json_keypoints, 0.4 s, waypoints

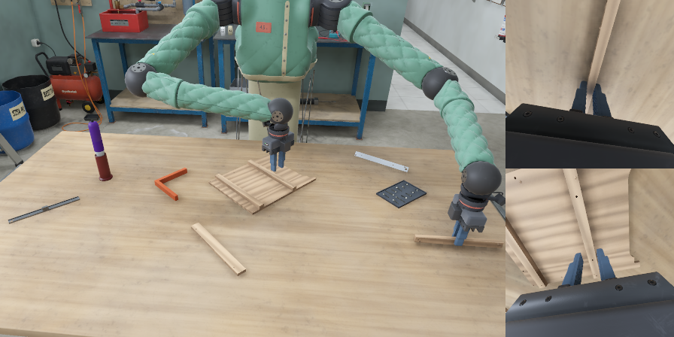R 656 53 66, -1 0 -100, -74 68 1, 27. L 930 586 21, 1 0 -100, 100 0 1, 12. Base. Camera 1798 81 760, -85 -9 -53, -10 99 0
{"right": {"points": [656.4, 53.0, 186.0, 672.9, 37.3, 65.9, 638.4, 69.0, 66.1]}, "left": {"points": [929.3, 585.9, 140.9, 946.2, 585.5, 21.0, 913.8, 585.6, 20.8]}, "base": [0.0, 0.0, 0.000]}

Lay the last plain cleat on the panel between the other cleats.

{"right": {"points": [665.3, 69.3, 236.2, 699.6, 68.3, 117.3, 643.2, 91.1, 116.4]}, "left": {"points": [922.1, 566.8, 194.9, 926.8, 556.6, 75.0, 906.9, 554.5, 76.1]}}
